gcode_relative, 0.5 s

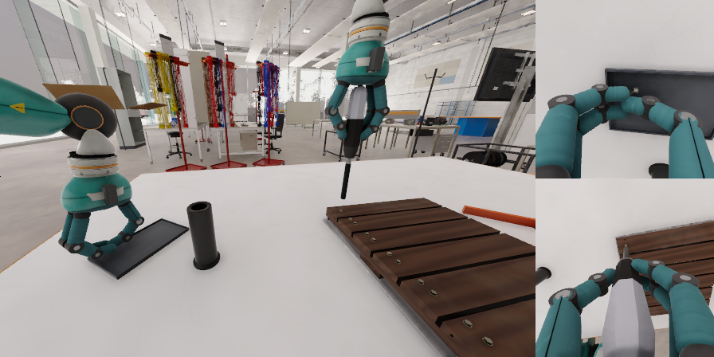R 556 -205 221, 3 0 -100, 0 -100 0, 18, tips 0 -18 145, 12 16 146, -12 20 146. L 486 265 17, -10 6 -99, 84 -52 -12, 0, tips 0 5 128, 12 -3 130, -12 -3 129. Base. Head -4 20. Camera 197 -7 256, 94 -7 -34, -8 -100 0

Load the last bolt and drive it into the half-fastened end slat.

T1 G91 G1 X0.0 Y0.0 Z0.0 A0.0 B0.0 C0.0 S3.5
T2 G91 G1 X0.1 Y-0.3 Z11.2
T2 M100 (thumb) 0.0 -1.2 -0.4
T2 M100 (index) 0.0 1.2 -0.5
T2 M100 (middle) 0.0 1.0 0.0
